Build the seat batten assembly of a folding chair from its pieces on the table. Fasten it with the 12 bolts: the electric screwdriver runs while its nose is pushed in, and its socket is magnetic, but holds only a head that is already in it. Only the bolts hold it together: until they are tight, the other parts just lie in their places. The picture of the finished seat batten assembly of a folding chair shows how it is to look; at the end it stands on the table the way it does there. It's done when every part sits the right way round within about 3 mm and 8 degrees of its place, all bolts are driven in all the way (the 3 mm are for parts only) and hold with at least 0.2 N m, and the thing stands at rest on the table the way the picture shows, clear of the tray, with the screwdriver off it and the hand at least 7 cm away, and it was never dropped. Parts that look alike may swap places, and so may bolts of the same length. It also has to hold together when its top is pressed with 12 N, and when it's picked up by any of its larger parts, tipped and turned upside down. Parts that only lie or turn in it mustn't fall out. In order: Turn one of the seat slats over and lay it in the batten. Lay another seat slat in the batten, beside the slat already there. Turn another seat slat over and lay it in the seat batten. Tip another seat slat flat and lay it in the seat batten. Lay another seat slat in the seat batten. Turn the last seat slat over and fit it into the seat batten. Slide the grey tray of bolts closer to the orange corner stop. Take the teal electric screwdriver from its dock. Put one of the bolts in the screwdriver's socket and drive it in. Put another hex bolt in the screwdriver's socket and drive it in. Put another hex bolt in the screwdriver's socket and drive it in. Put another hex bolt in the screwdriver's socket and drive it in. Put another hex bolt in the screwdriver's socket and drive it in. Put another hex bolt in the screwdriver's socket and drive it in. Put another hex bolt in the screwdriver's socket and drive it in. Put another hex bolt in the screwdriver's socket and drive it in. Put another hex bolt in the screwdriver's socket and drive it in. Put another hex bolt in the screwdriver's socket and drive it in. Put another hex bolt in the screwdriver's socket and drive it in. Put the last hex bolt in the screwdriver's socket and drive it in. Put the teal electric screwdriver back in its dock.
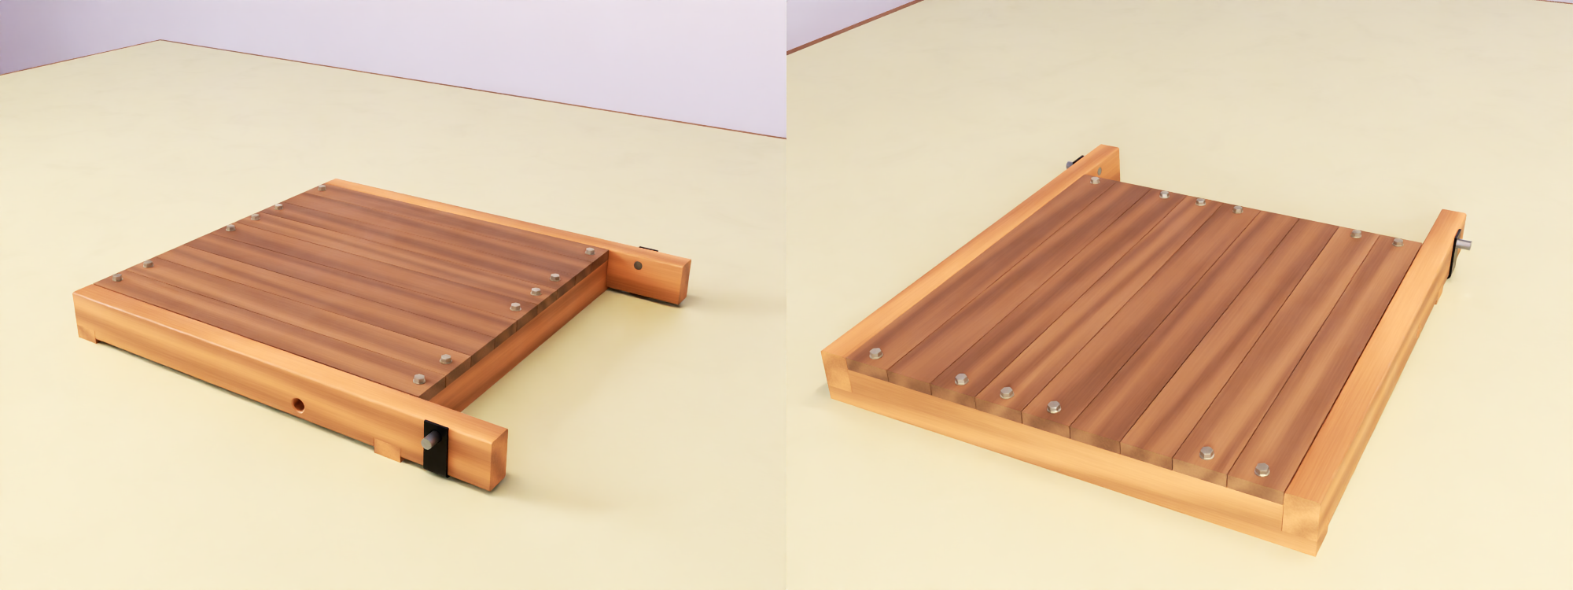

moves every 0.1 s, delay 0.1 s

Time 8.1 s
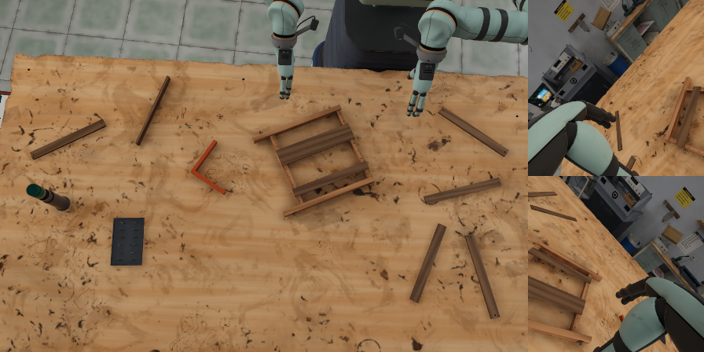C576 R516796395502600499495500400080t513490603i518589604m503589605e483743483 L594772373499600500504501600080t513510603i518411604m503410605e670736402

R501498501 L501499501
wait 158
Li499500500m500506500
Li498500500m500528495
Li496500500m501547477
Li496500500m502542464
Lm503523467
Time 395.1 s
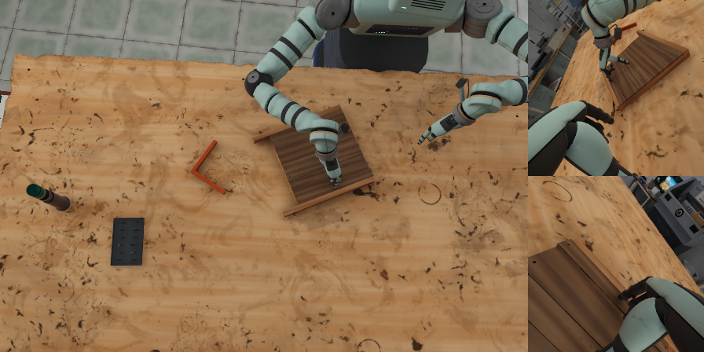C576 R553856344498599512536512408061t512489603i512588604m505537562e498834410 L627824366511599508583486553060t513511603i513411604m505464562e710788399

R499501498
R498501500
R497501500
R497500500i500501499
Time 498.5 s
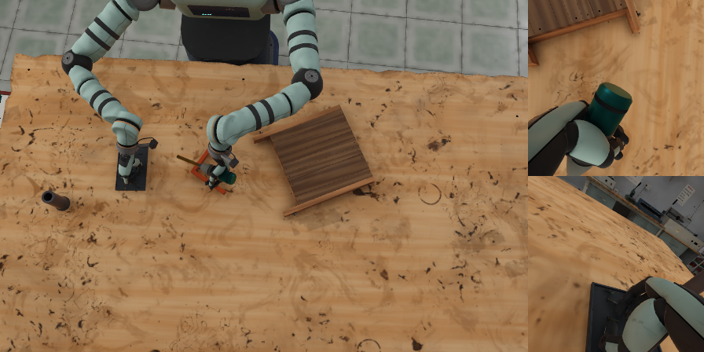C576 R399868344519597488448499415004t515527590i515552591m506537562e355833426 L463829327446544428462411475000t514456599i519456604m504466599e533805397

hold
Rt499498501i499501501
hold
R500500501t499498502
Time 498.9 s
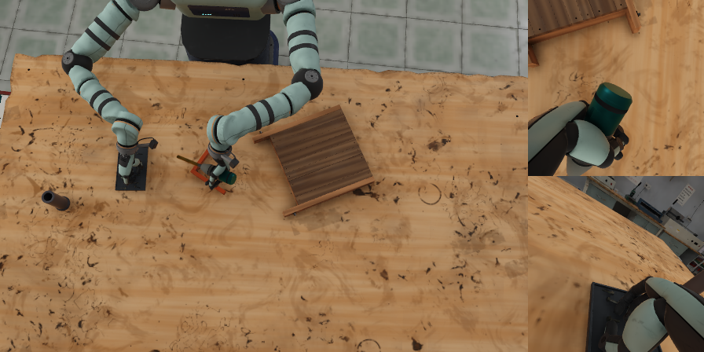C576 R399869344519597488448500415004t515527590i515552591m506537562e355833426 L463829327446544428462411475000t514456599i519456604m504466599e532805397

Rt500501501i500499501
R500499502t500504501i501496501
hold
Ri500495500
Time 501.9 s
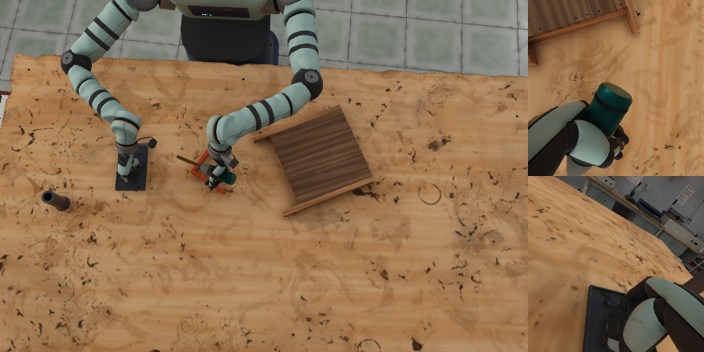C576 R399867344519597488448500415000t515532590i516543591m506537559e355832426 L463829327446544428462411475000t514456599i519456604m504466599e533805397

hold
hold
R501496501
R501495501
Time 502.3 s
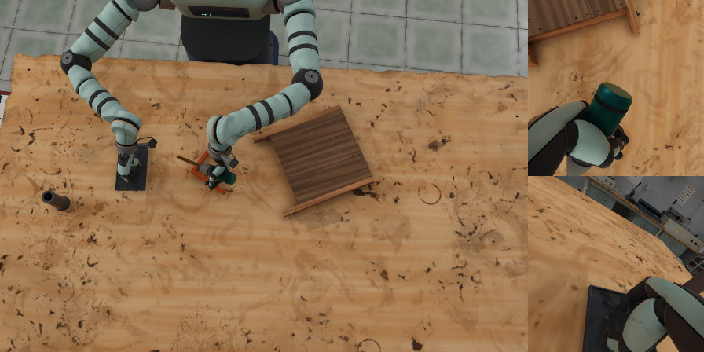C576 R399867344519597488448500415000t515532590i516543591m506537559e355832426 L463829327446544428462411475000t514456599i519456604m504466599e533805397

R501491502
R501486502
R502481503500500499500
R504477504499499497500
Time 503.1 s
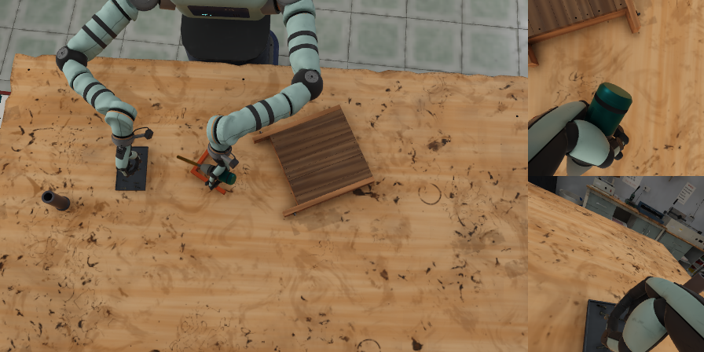C576 R403853347532594485450503413000t515532590i516543591m506537559e352827429 L463829327446544428462411475000t514456599i519456604m504466599e533805397

R518485516496497483500
R519486516496497483500
R518488514496498484500
R515489511497498487500i500499500
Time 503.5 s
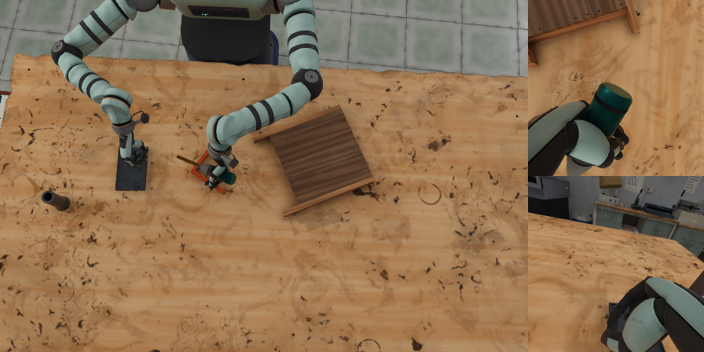C576 R412847354555581481456509411000t515532590i516543591m506537559e348830434 L463829327446544428462411475000t514456599i519456604m504466599e533805397

R511491508498498491500
R506494506498499494500t499502500
R503496504499499497500
Rt500502499
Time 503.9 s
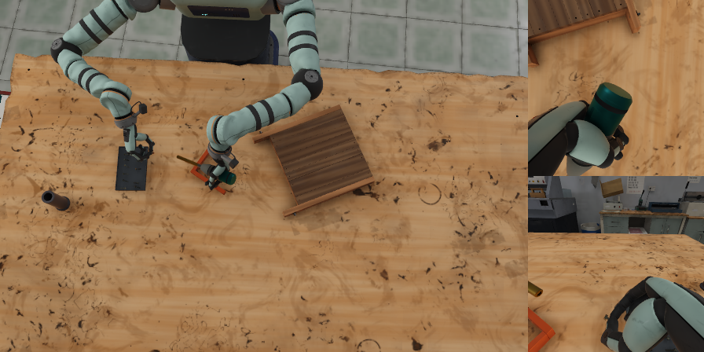C576 R416844356565573480459512410000t515532590i516543592m506537558e347831436 L463829327446544428462411475000t514456599i519456604m504466599e533805397

R501498501500500499500t500502499i500498499
hold
hold
hold
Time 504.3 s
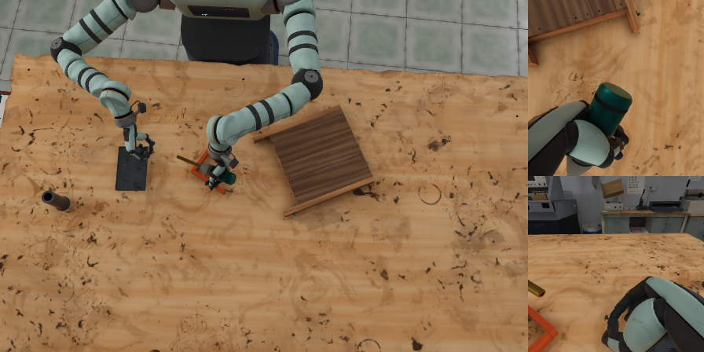C576 R416844356566573480459512410000t514532590i516543592m506537558e347831436 L463829327446544428462411475000t514456599i519456604m504466599e533805397

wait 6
Rt501502499
hold
hold
hold
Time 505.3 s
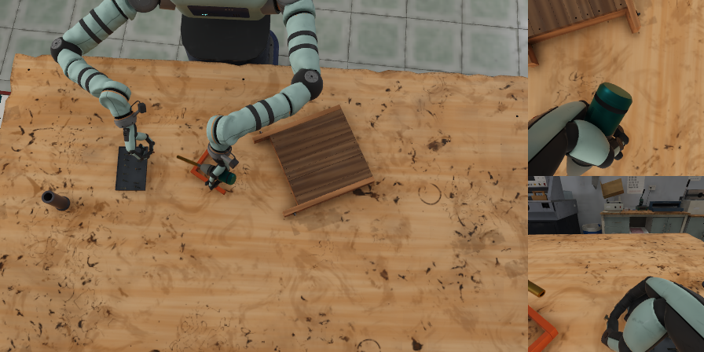C576 R416844356566573480459512410000t515532590i516543592m506537558e347831436 L463829327446544428462411475000t514456599i519456604m504466599e533805397

hold
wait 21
Rt500502499
hold
hold
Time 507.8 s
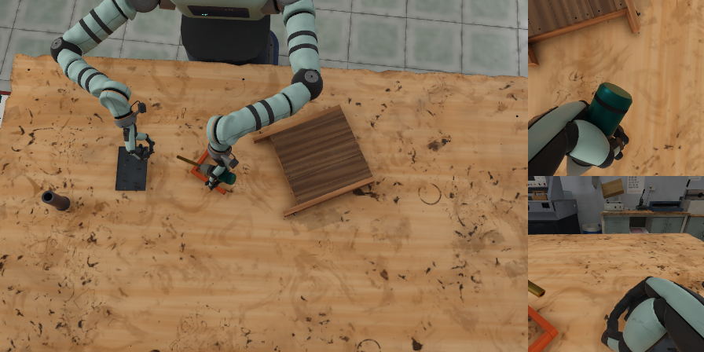C576 R416844356566573480459512410000t515532590i516543592m506537558e347831436 L463829327446544428462411475000t514456599i519456604m504466599e533805397

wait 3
R502498501
R506496500
R510494499501501500500
R517493498502501498500
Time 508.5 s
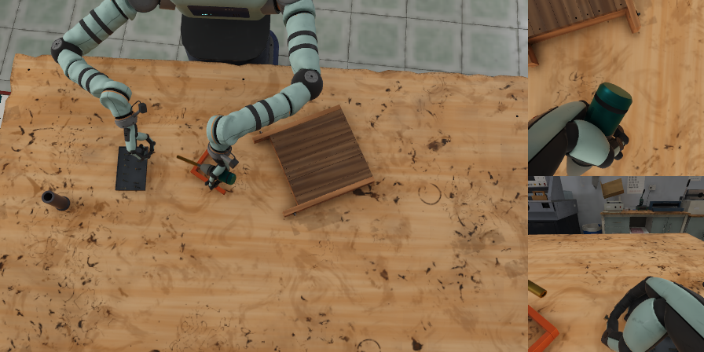C576 R418843356566573480459513410000t515532590i516543592m506537558e348831434 L463829327446544428462411475000t514456599i519456604m504466599e533805397

R523493498503501497500
R525492497504502498500
R524492497503502498500
R519493498502501498500
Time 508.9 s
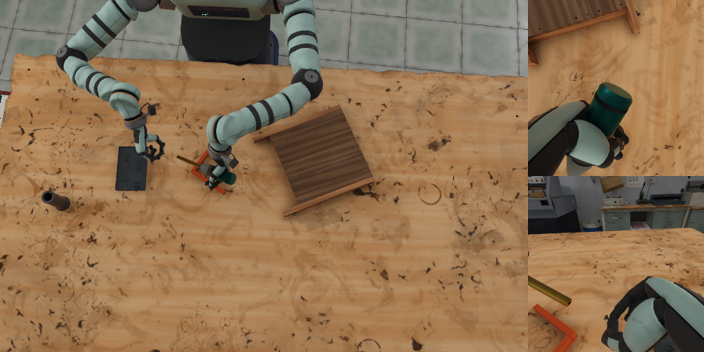C576 R427841354568571482457519411000t515532590i516543592m506537558e355830426 L463829327446544428462411475000t514456599i519456604m504466599e533805397

R512494499
R506496501
R502497501500500499500
hold
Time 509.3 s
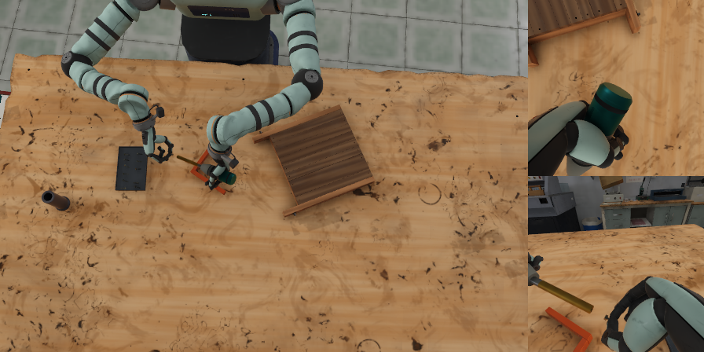C576 R432840354569571483457521412000t515532590i516543592m506537558e357830424 L463829327446544428462411475000t514456599i519456604m504466599e533805397

R500498502500500500500
hold
R501498501
hold
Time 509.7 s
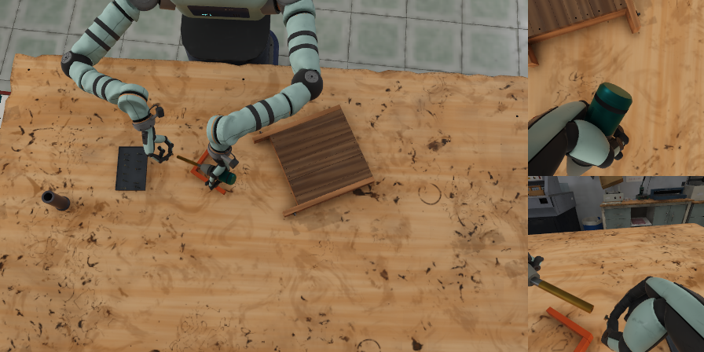C576 R432840353569570483457521412000t515532590i516543592m506537558e357830424 L463829327446544428462411475000t514456599i519456604m504466599e533805397

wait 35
R502497501500500499500
R505496499498501496500
R507495498497502495500
R507495498498501495500
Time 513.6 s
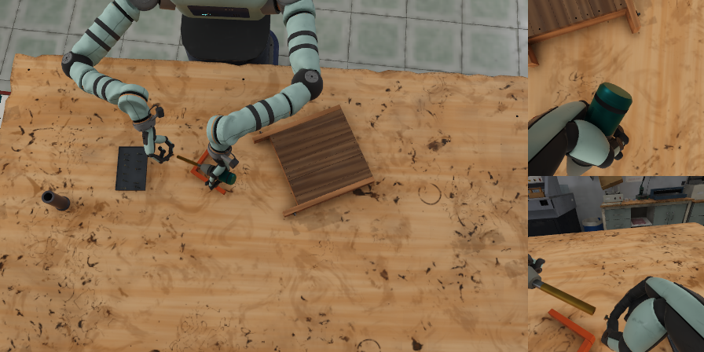C576 R433839353572567481457521412000t515532590i516543592m506537558e358831424 L463829327446544428462411475000t514456599i519456604m504466599e533805397

R506495498498500496500
R504496499
R503497500
R502498501
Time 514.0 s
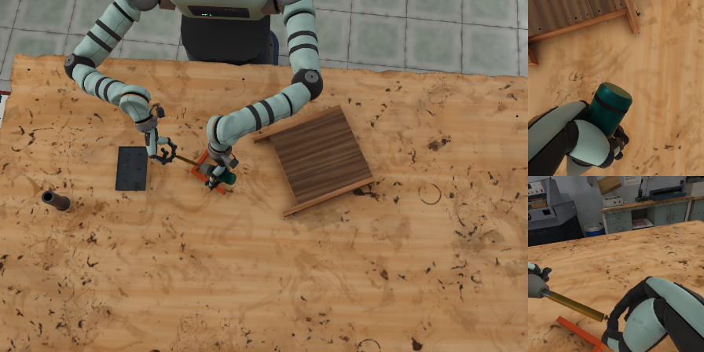C576 R435838351574564480458521412000t515532590i516543592m506537558e359832423 L463829327446544428462411475000t514456599i519456604m504466599e533805397

R502499502
R502500502
R502500501
hold
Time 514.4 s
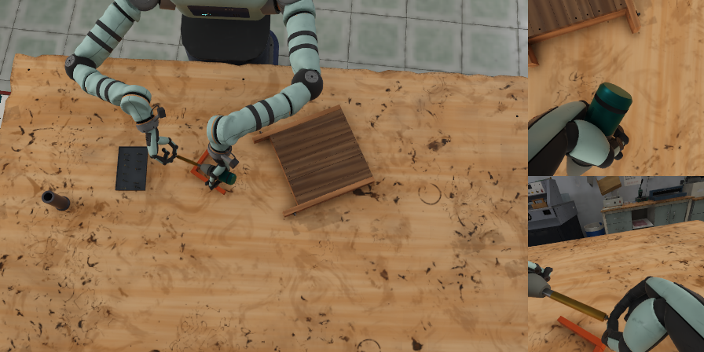C576 R436838351574564480458521412000t515532590i516543592m506537558e359833423 L463829327446544428462411475000t514456599i519456604m504466599e533805397

R501499501
R502499501
hold
hold
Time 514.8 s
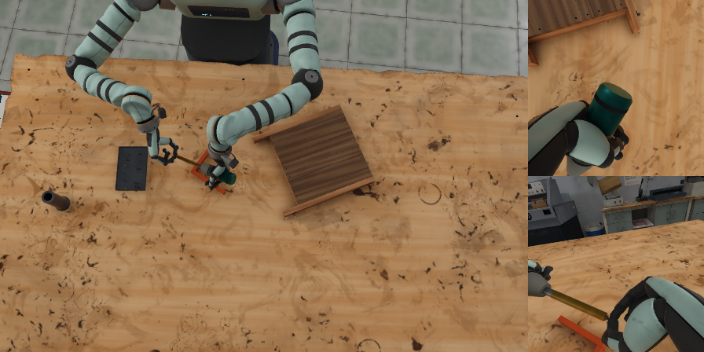C576 R436839351574564480458521412000t515532590i516543592m506537558e359833423 L463829327446544428462411475000t514456599i519456604m504466599e533805397

R501498501500500501500
R500498501501500503500
R500497501503499506500
R501496501503499507500
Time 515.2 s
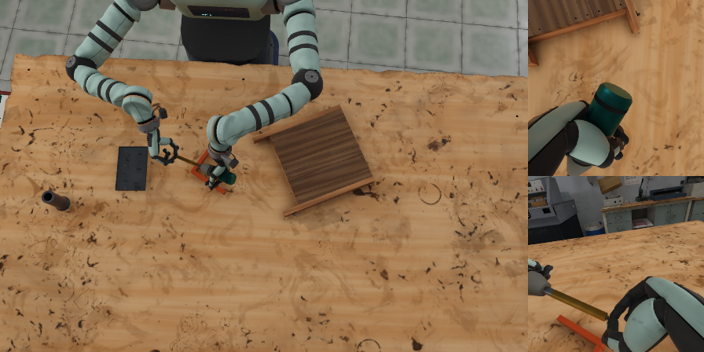C576 R436839351572566481457521412000t515532590i516543592m506537558e360831421 L463829327446544428462411475000t514456599i519456604m504466599e533805397

R501495501503498508500
R501495501504498509500
R501496500504498508500
R501496500503498508500
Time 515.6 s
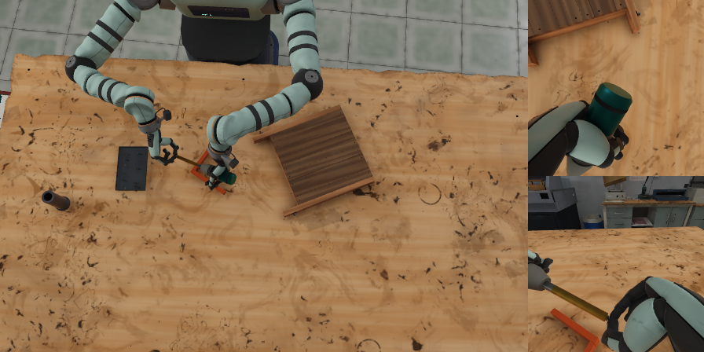C576 R436838351564576487457521412000t515532590i516543592m506537558e362826418 L463829327446544428462411475000t514456599i519456604m504466599e533805397

R501496500503499508500
R502496501503499508500
R502496501503498507500
R501496501502498506500
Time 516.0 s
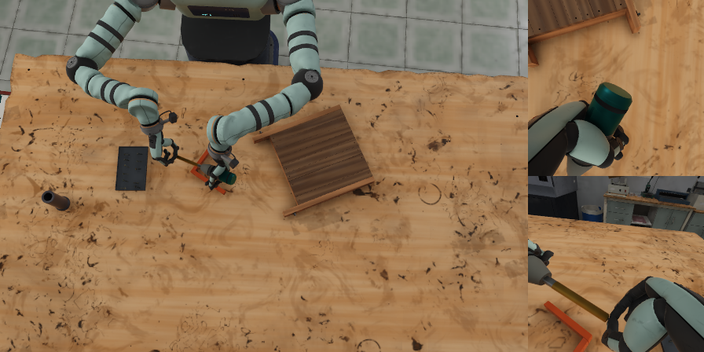C576 R436837351555583492457520412000t515532590i516543592m506537558e366821415 L463829327446544428462411475000t514456599i519456604m504466599e533805397

R500497501501499505500
hold
R501497502
hold
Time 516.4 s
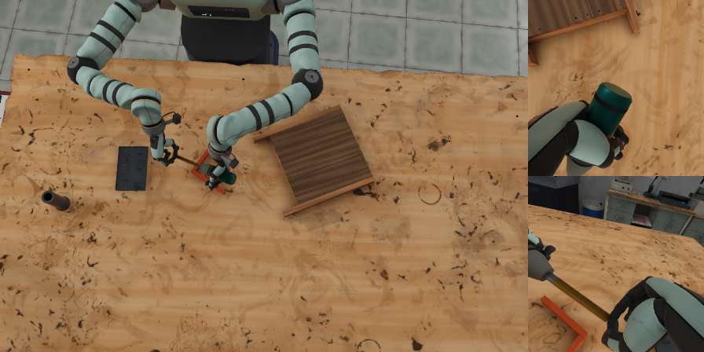C576 R436837351550586495457519412000t514532590i516543592m506537558e367819414 L463829327446544428462411475000t514456599i519456604m504466599e533805397

R500498502500501498500
R498500502498502494500
R496501503495502490500
R493502505495502489500
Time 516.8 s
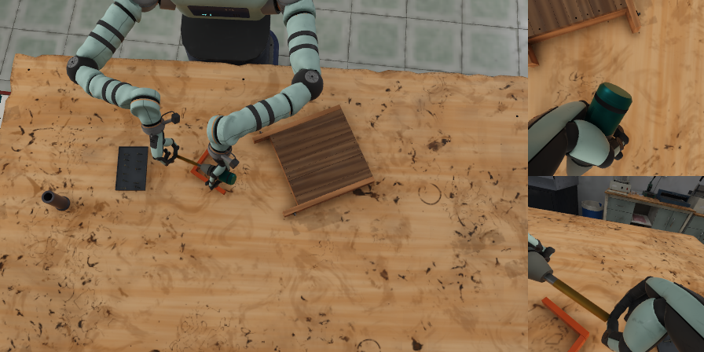C576 R435837351555583492457520412000t515532590i516543592m506537558e364823417 L463829327446544428462411475000t514456599i519456604m504466599e533805397

R491503506496502490500
R492503506496502492500
R494502505497501494500
R497500503
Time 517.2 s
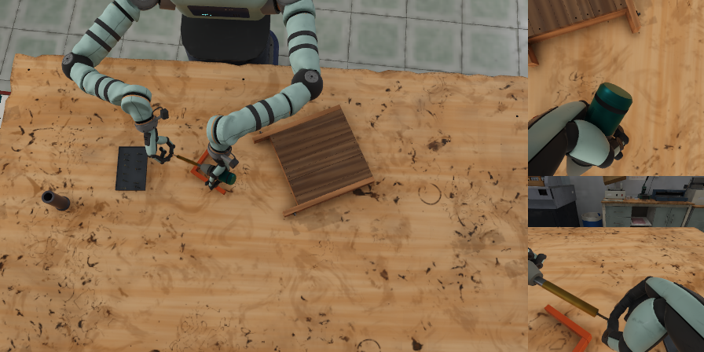C576 R432839353566574485457520412000t515533590i516542592m506537558e358828423 L463829327446544428462411475000t514456599i519456604m504466599e533805397

hold
hold
hold
hold
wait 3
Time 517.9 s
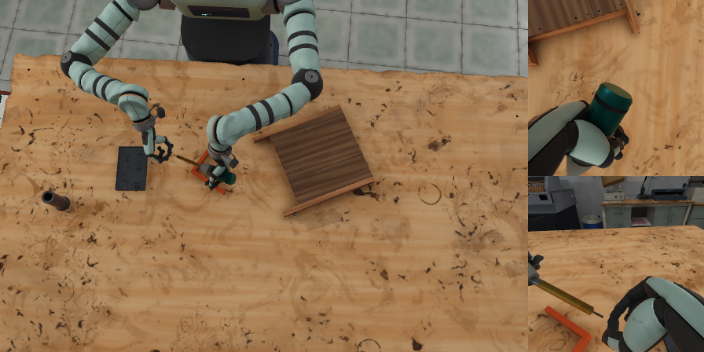C576 R432839353567572485457521412000t515533590i516542592m506537558e357828423 L463829327446544428462411475000t514456599i519456604m504466599e533805397

hold
hold
hold
hold
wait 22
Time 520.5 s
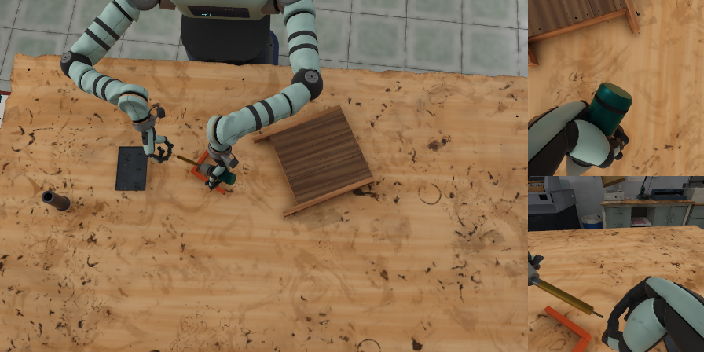C576 R432839353567572485457521412000t515533590i516542592m506537558e357828423 L463829327446544428462411475000t514456599i519456604m504466599e533805397

hold
hold
hold
hold
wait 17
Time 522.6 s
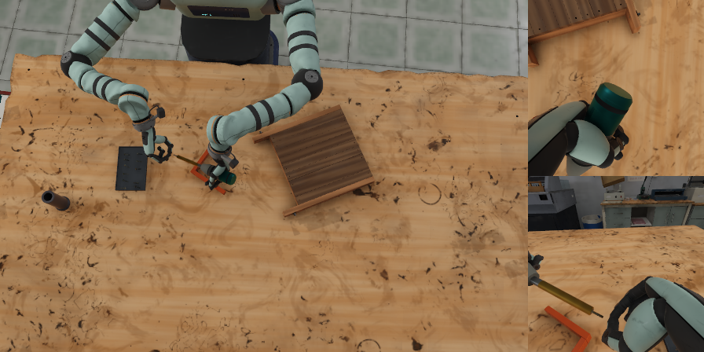C576 R432839353567572485457521412000t515533590i516542592m506537558e357828423 L463829327446544428462411475000t514456599i519456604m504466599e533805397

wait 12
Lm500501499
hold
hold
hold
hold
hold
hold
hold
hold
R500498502 L502497501
R496500504 L506496500
R491501505500501500500 L510495498500502500500
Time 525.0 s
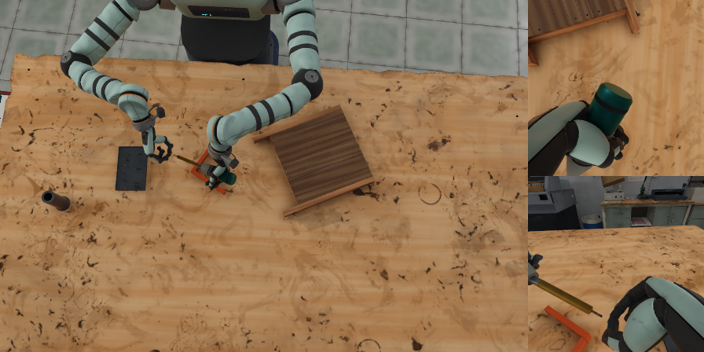C576 R431840354567573485457521412000t515533590i516542592m506537558e356828424 L464829327446544428462411475000t514456599i519456604m504466599e533805397

R486503505500501502500 L513494497499505499500
R481507504501502504500 L515494497497507498500
R476509502502504506500t500499500i500503500m500500501 L515495499496511498500
R474511498503505509500t500495500i499508500m500500502 L514495501495515497500
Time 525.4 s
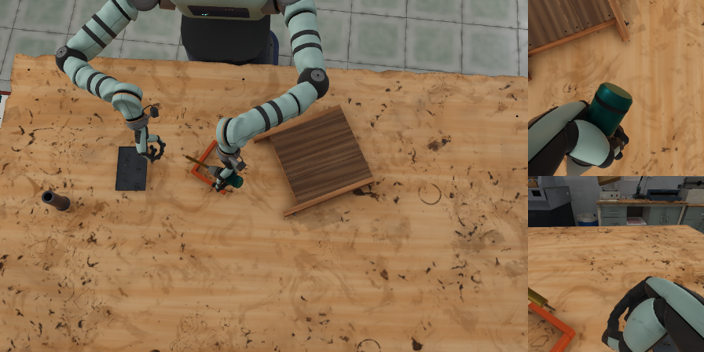C576 R422843355562576483453520414000t515533590i516543591m506537559e352827428 L470827325439542433457411483000t514456599i519456604m504466599e539805398

R476513491503507512500t500493501i499510500m500499503 L513495502494516497500
R477513487503508515500i499508500 L512496503494517497500
R477514485504509515500m499500502 L512497503494517497500
R476514484504509515500 L511497503494517497500
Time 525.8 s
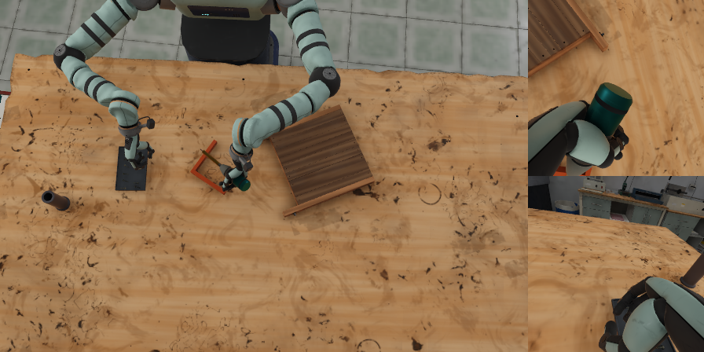C576 R410851349544588482440514421005t515526591i515553591m505536562e353825426 L474826326425540446451413503000t514456599i519456604m504466599e547806400

R477514484503508516500m500501501 L511497502494518497500m500500501
R479513486503508515500 L510496503494518497500
R483511488502507512500 L510497503494517496500m500501500
R487508491501506510500 L511496503494517496500
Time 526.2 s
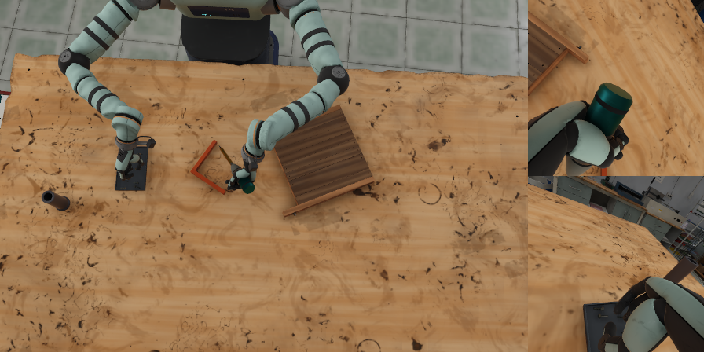C576 R400857343523596483430504429006t515526591i515553591m505537563e358825422 L478826327415539464451417525000t514456599i519456604m504466600e553807402

R491505494501504507500 L510496503494517497500
R495502497501502504500 L510496503494517497500
L510496503494517497500
R500498501 L509495503494517497500
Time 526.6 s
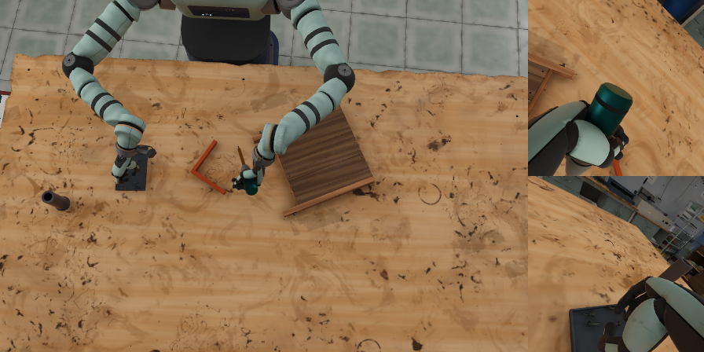C576 R397859340515598484427500432006t515526591i515553591m505537563e360826420 L483826328410541484456422545000t514456599i519456604m504466599e557808403

L509496503494517496500
L509497503494518496500
L509497503494518496500
L508496503493517496500m500501499
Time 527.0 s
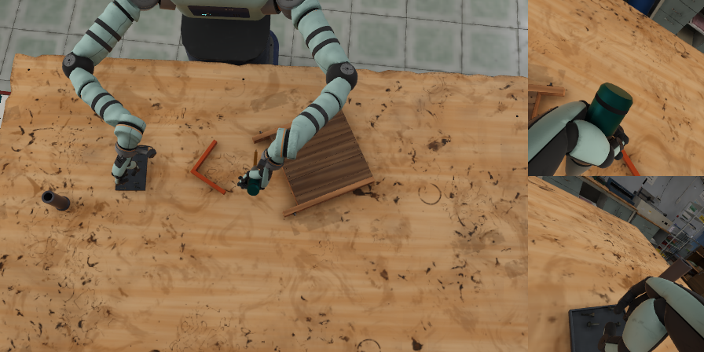C576 R397859340515598484427500432006t515526591i515553591m505537563e360826420 L487825330411545504467430563000t514456599i519456604m504466599e558807404

L508496503493517497500
L508495503494517497500
L508495503494517496500
L508497503494517496500
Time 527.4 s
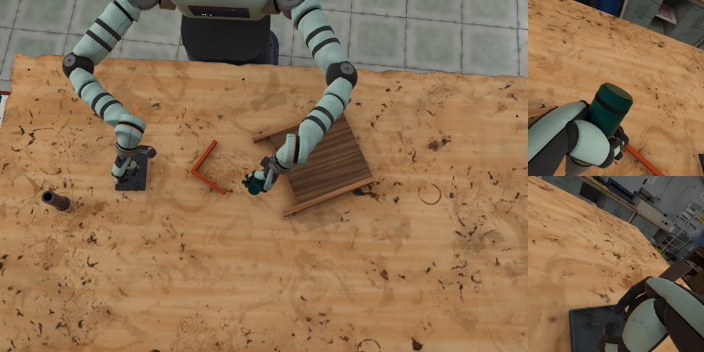C576 R397859340515597484427500432006t515526591i515553591m505537563e360826420 L490824331417551523483438576000t514456599i519456604m504466599e557806403

L507501503494515496500
L506504503495513497500
L505507503496509498500
L504509503498506498500
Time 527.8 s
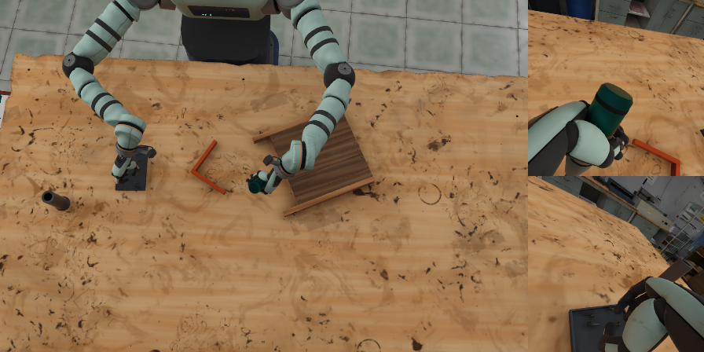C576 R397859340515597484427500432006t515526591i515553591m505537563e360826420 L493827332425556534496444583000t514456599i519456604m504466599e556807403

L502509502499503499500
L500508502
L500504502
L500500502
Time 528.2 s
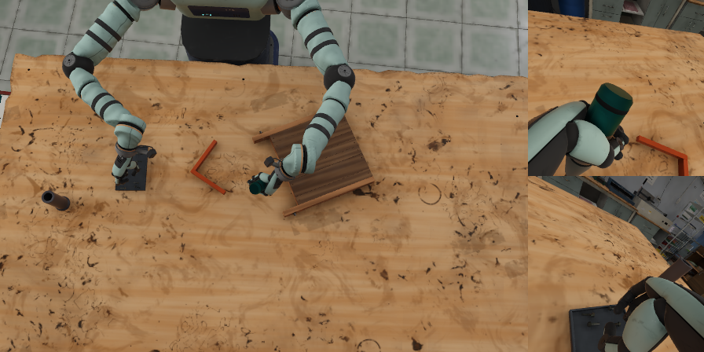C576 R397859340515598484427500432006t515526591i515553591m505537563e360826420 L494831332426557536498445583000t514456599i519456604m504466599e556809403

hold
hold
hold
hold
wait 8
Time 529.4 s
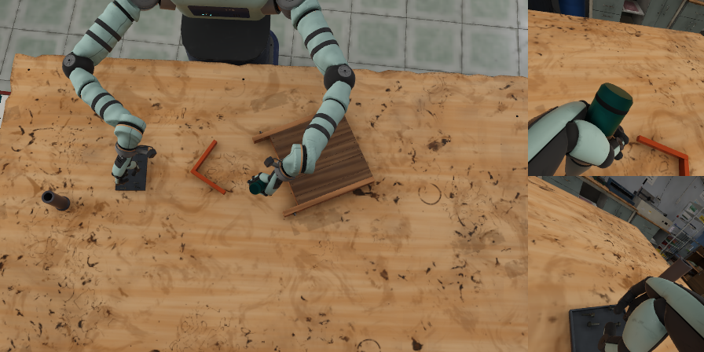C576 R397859340515597484427500432006t515526591i515553591m505537563e360826420 L494831332426557536498445583000t514456599i519456604m504466599e556809403

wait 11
Lm500500499
hold
hold
Lm500500501
hold
hold
Lm500501499
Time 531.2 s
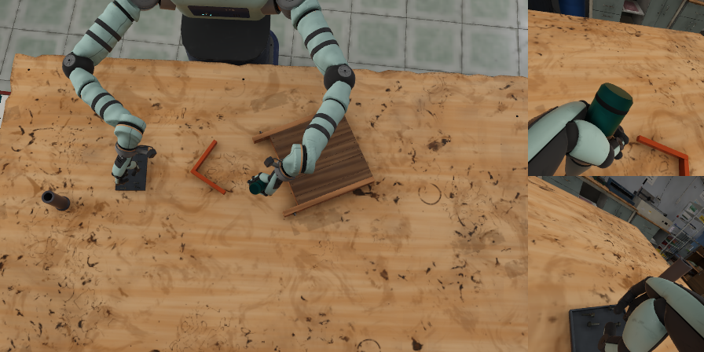C576 R397859340515597484427500432006t515526591i515553591m505537563e360826420 L494831332426557536498445583000t514456599i519456604m504466599e556809403

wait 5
Lm500500501
hold
hold
Lm500500499
hold
hold
L500499502
L500502503
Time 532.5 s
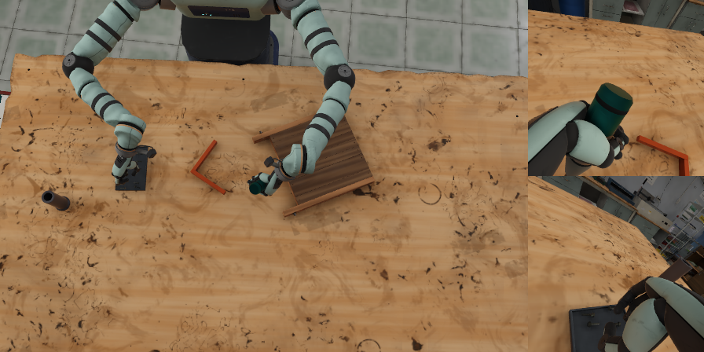C576 R397859340515597484427500432006t515526591i515553591m505537563e360826420 L494831332426557536498445583000t514456599i519456604m504466599e556809403

L500503504m500500501
L500503504
L500502504
L501501504m500501500
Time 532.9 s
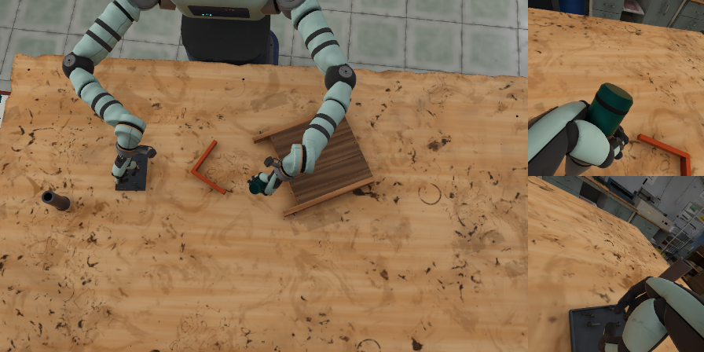C576 R397859340515597484427500432006t515526591i515553591m505537563e360826420 L493834333426557536498445583000t514456599i519456604m504466599e558810404

L502501504
L502501503
hold
L501499502m500500499
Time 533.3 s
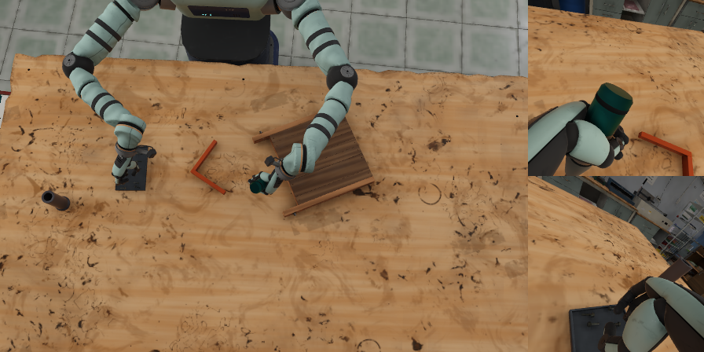C576 R397859340515597484427500432006t515526591i515553591m505537563e360826420 L494835333426557536498445583000t514456599i519456604m504466600e559811404

hold
hold
L501499502
hold
hold
hold
Lm500500501
hold
hold
Lm500501499
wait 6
Lm500500501
hold
hold
Lm500500499
hold
hold
hold
hold
hold
L502498503499500501500
L504495506496500504500
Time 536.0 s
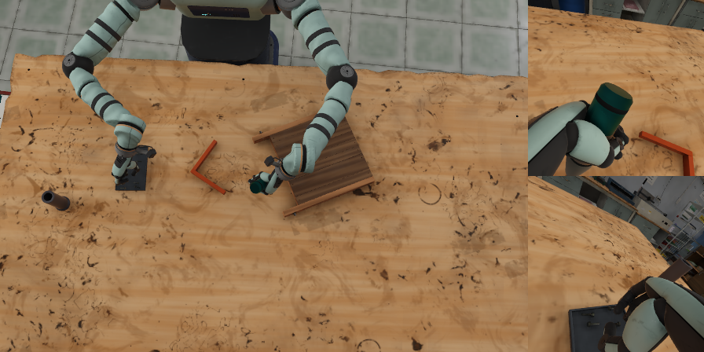C576 R397859340515597484427500432006t515526591i515553591m505537563e360826420 L494835333426557536498445583000t514456599i519456604m504466599e559811404

L507491509493500507500
L512488512490499510500
L514487514488499512500
L515487515488500513500
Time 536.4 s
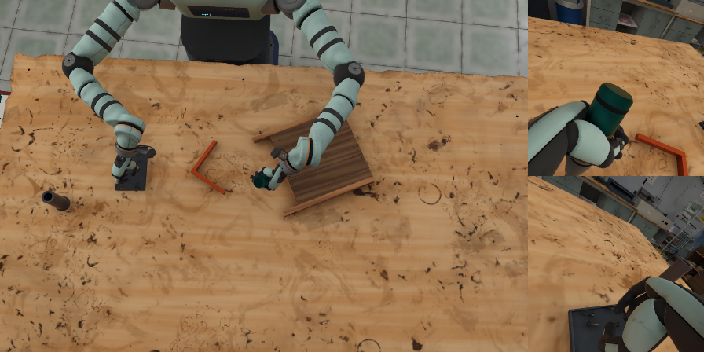C576 R397859341515597484427500432006t515526591i515553591m505537563e360826420 L497831337420553529503456590000t514456599i519456604m504466599e570815411

L516489516488500513500
L516491516488500514500e521525522
L516492517488500514500
L517493517488500513500m500500501
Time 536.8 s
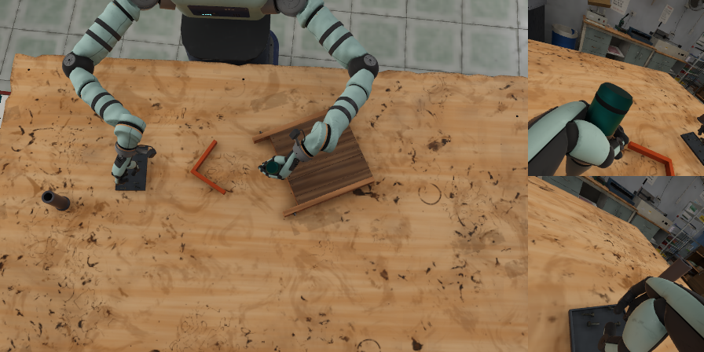C576 R397859341515597484427500432006t515526591i515553591m505537563e360826420 L503826343411541520510475596000t514456599i519456604m504466599e580824421

L515494516489501513500
L512495513490501511500
L509496511493500508500m500501499
L506497508496500505500
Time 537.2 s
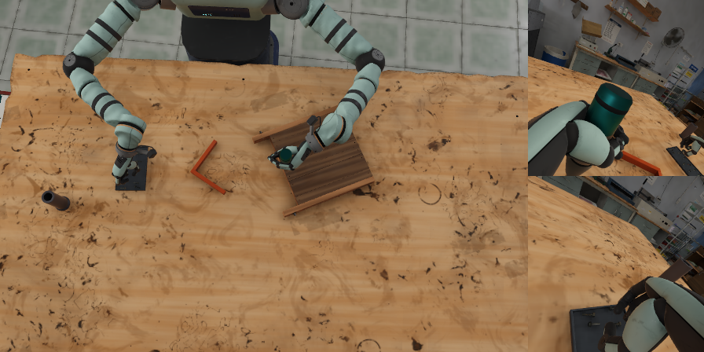C576 R397859340515598484427500432006t515526591i515553591m505537563e360826420 L509824349405529515513493599000t514456599i519456604m504466600e585832430

L503498505498500503500
hold
Lm500500501
hold
